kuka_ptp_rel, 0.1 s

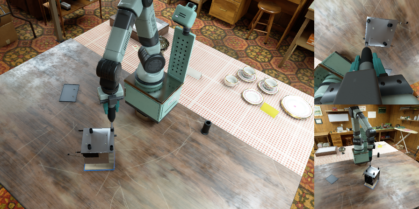R joints 35 10 49 121 -10 53 -38, 355 28 344, -1 0 -100, 84 -54 0, 35. Camera 862 542 1198, -58 -33 -75, -59 80 10

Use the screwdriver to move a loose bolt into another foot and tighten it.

GRIP(0.3)
